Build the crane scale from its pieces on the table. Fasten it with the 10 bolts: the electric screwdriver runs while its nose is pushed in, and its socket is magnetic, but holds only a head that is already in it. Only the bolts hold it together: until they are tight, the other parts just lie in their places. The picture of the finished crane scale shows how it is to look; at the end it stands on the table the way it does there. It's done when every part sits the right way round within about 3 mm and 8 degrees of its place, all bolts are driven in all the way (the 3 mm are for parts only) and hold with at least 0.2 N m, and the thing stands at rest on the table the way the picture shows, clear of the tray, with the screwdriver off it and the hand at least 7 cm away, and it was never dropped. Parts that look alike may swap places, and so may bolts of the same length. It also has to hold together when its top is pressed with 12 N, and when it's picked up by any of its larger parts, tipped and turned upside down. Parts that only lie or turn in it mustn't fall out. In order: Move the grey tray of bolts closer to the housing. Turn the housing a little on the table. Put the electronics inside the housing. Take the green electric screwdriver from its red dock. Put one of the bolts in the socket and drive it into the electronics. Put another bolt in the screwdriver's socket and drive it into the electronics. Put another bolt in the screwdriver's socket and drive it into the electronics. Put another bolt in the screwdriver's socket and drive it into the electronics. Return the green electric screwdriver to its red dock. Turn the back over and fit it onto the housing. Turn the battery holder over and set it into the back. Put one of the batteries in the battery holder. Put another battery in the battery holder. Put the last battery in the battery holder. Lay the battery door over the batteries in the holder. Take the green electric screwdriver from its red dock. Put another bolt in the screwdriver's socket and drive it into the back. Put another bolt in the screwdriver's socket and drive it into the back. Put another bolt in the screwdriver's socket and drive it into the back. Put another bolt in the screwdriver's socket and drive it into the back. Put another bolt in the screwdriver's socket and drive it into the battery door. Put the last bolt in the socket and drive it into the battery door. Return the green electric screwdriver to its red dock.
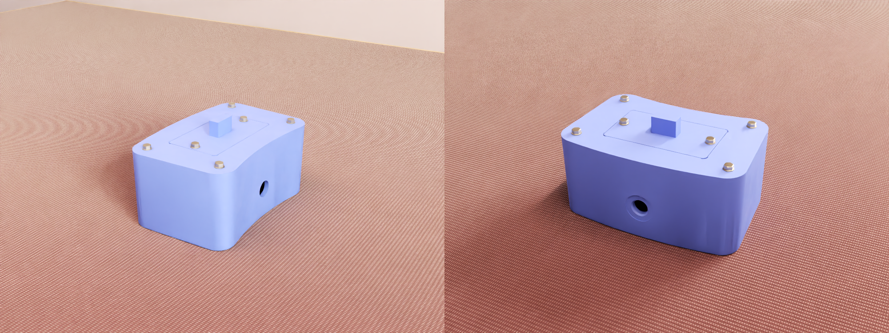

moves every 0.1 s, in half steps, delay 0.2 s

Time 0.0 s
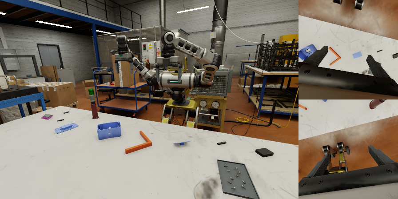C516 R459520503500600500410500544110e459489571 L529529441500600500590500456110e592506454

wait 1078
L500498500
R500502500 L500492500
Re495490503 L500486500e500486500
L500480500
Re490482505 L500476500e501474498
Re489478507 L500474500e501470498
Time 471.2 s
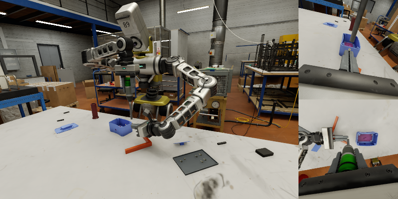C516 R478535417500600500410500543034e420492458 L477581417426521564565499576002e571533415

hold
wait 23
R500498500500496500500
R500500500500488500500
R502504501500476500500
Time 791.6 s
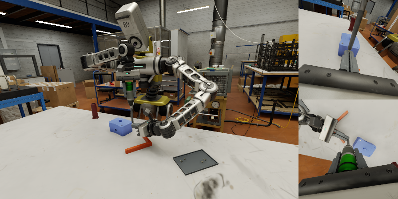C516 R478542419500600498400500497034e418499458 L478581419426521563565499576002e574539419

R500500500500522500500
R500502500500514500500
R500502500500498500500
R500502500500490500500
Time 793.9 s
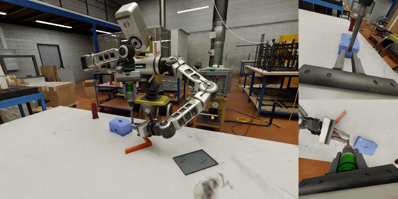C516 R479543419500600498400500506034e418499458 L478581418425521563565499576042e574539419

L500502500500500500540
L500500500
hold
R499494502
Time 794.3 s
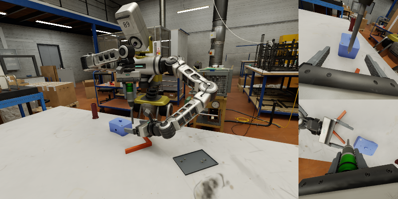C516 R479543419500600498400500506034e418499458 L478581419425520563565499576100e574539419

R499488502
R498478506 L499502502498500499500
R492472512500504500500 L496504505497502497500
R478478529502510501500 L483510517492504491500
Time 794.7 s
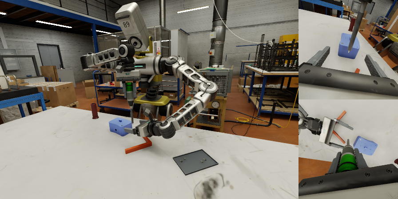C516 R478541419500600498400500506034e418498458 L478581419426521563565500576100e574539419

R461488546502514501500e451488521 L470518532485508484490
R448498561500518500500 L458524543481510482500
R443506570501522498500 L455526546481510482500
R439508574503524500500e426502544 L459526542488506487500
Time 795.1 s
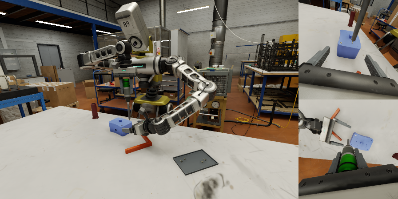C516 R471538428499600498401500515034e408496462 L473584425431534565569500573090e571538417

R438506576502524501500 L464522533494502492500
R441506573502522501500 L475516523
R446506567503520500500 L484510515
R456506552503516500500
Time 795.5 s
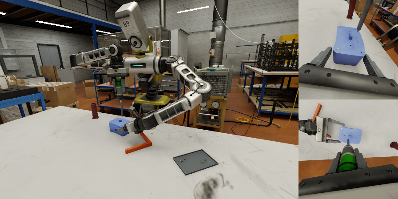C516 R458540444499600498405500532034e393497472 L465589432436542564571500571090e565539415

R470504535502512501500
R484502518
R495500506500502500500
R499498502
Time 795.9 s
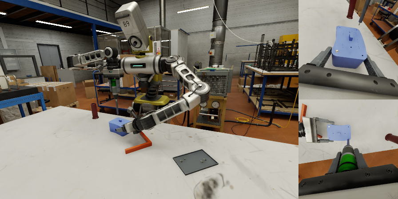C516 R451541452499600500408499540034e386498479 L464590433436542564571500571090e564539415

hold
hold
L500500500500502500460
L500500500500502500460
L500500500500500500490
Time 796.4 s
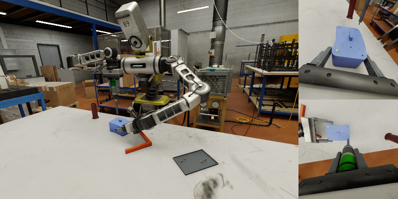C516 R451541452499600499409500540034e385498480 L464590433436542564571500571089e564539415

L500500500500500500490
L500500500498500499490
hold
hold
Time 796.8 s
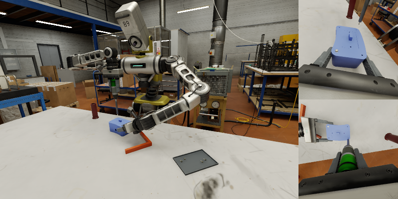C516 R451541452499600499409500540034e385498480 L464590433436542565571500570081e564539415

L500500500
hold
hold
hold
hold
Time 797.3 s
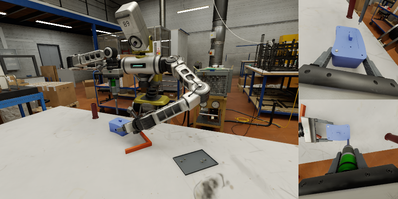C516 R451541452499600499409500540034e386498480 L464590433437543565571500570081e564539415

hold
hold
hold
hold
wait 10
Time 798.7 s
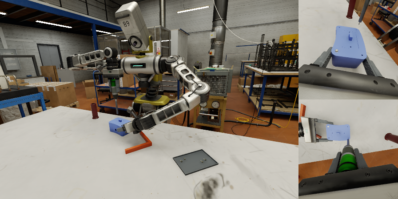C516 R451541452499600499409500540034e385498480 L464590433437543565571500570081e564539415

hold
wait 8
R498502499 L500502500
R497508497
R497516497 L500504500
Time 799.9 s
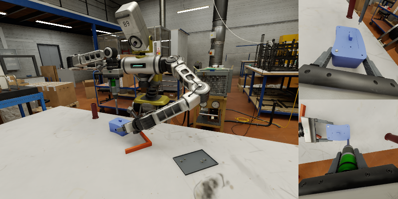C516 R451541452499600499408500540034e385498480 L464590433437543565571500570081e564539415

R497518500
R497514500 L500504500
R498508499
hold
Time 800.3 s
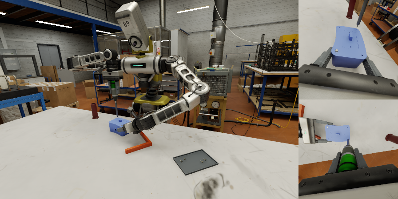C516 R450545452499600499408500540034e385501480 L464590433436542565571500570081e564539415

hold
hold
hold
hold
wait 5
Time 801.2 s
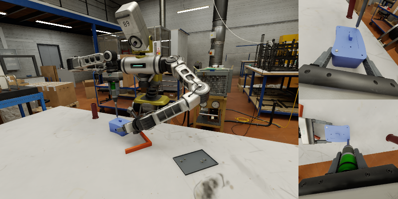C516 R450546452499600499408500540034e385501480 L464590433436542565571500570081e564539415

hold
hold
R503500500
hold
hold
